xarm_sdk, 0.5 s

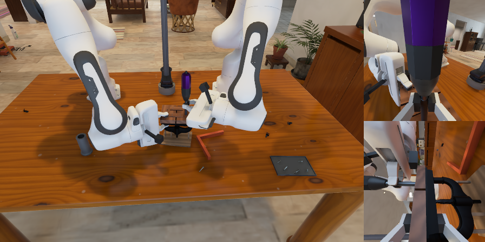R 445 -10 133, -40 92 0, 0 0 -100, 34. L 440 77 202, -45 -89 -2, -89 45 7, 10. Camera 1118 3 669, -78 6 -63, 7 100 1
right.set_servo_cartesian([445.3, -9.6, 132.9, -90.2, -0.2, 23.3])
right.set_gripper_position(358)
left.set_servo_cartesian([440.1, 76.7, 201.7, 104.5, -86.1, -41.4])
left.set_gripper_position(110)

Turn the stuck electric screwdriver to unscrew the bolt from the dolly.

right.set_servo_cartesian([445.9, -9.7, 132.8, -90.3, -0.2, 23.2])
right.set_gripper_position(0)
left.set_servo_cartesian([436.4, 78.6, 201.7, 107.4, -86.1, -24.4])
left.set_gripper_position(0)
